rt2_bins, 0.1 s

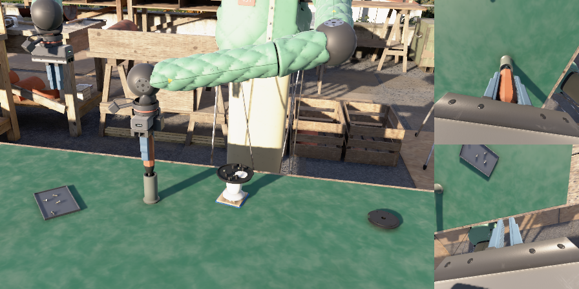R 638 -558 282, 0 0 -100, 0 -100 0, 12. L 768 -228 152, 0 0 -100, -100 0 0, 29. Base. Camera 1753 144 668, -89 -16 -42, -19 98 3

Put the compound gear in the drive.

0 128 128 128 128 128 128 227 128 128 127 128 128 128 255 128 128 128
